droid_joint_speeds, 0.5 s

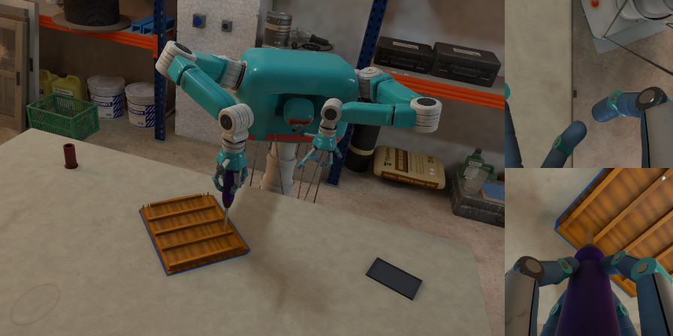R joints 105 62 -103 86 -67 76 19, 524 -288 232, 0 1 -100, -94 -34 0, 29, tips 0 -21 123, 21 0 123, 0 22 122, -21 0 122. L joints 91 35 -82 133 -93 81 -40, 255 70 149, 0 0 -100, -91 -40 0, 12, tips 0 13 111, 95 0 110, 0 -12 111, -96 0 109. Torso joints 417. Base. Camera 1491 -428 915, -83 17 -53, 13 98 12

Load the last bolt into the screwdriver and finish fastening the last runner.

[-0.24, -0.11, 0.06, -0.90, 0.06, 0.17, -0.76, 0.89, 0.000, 0.000, 0.000, 0.000, 0.000, 0.000, 0.000, 0.000, 0.000, 0.000, 0.000, 0.000, 0.00, 0.00, 0.00, 0.00, 0.00, 0.00, 0.00, 0.90, 0.000, 0.000, 0.000, 0.000, 0.000, 0.000, 0.000, 0.000, 0.000, 0.000, 0.000, 0.000, 0.000, 0.001, 0.000, -0.004]
